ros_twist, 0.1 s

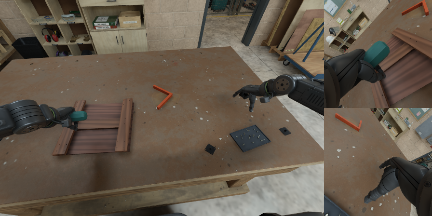R 542 -432 103, 0 0 -100, 94 34 0, 61, tips 12 -11 103, 13 89 104, 5 37 63, -8 33 57, -18 33 51. L 490 282 123, -1 -2 -100, -100 7 1, 0, tips 14 -25 105, 17 -31 98, 5 -36 69, -9 -32 67, -19 -31 65. Base. Camera 131 -10 594, 65 -8 -76, -12 -99 0

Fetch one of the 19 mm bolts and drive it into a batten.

right_twist: {linear: {x: -0.088, y: -0.071, z: -0.037}, angular: {x: 0.00, y: 0.00, z: 0.37}}
right_gripper: {position: 0.040}
right_thumb: {thumb_x: 0.000, thumb_y: 0.037, thumb_z: -0.048}
right_index: {index_x: 0.004, index_y: -0.045, index_z: -0.053}
right_middle: {middle_x: 0.000, middle_y: 0.000, middle_z: 0.000}
right_ring: {ring_x: 0.000, ring_y: 0.000, ring_z: 0.000}
right_little: {little_x: 0.000, little_y: 0.000, little_z: 0.000}
left_twist: {linear: {x: 0.000, y: 0.000, z: 0.000}, angular: {x: 0.00, y: 0.00, z: 0.00}}
left_gripper: {position: 0.000}
left_thumb: {thumb_x: 0.000, thumb_y: 0.000, thumb_z: 0.000}
left_index: {index_x: 0.000, index_y: 0.000, index_z: 0.000}
left_middle: {middle_x: 0.000, middle_y: 0.000, middle_z: 0.000}
left_ring: {ring_x: 0.000, ring_y: 0.000, ring_z: 0.000}
left_little: {little_x: 0.000, little_y: 0.000, little_z: 0.000}
cmd_vel: {linear: {x: 0.000, y: 0.000}, angular: {z: 0.00}}
